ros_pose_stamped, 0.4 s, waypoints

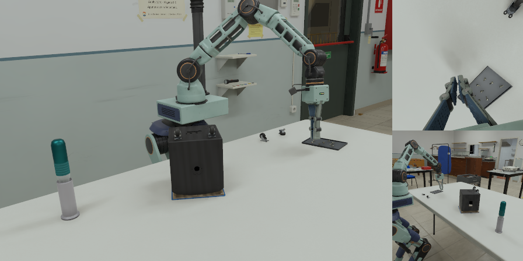R 562 194 826, 13 -8 -99, -89 42 -15, 6. Base. Camera 1296 -863 1216, -79 55 -28, 58 81 -5
pose: {position: {x: 0.5617, y: 0.1943, z: 0.8259}, orientation: {x: -0.533, y: 0.842, z: -0.069, w: 0.034}}
gripper: {position: 0.0059}
base: {forward: 0.0000, left: 0.0000, turn_left: 0.000}

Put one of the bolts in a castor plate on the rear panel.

pose: {position: {x: 0.6131, y: 0.0636, z: 0.8586}, orientation: {x: -0.609, y: 0.777, z: -0.152, w: 0.052}}
gripper: {position: 0.0009}
base: {forward: -0.0001, left: 0.0002, turn_left: 0.000}
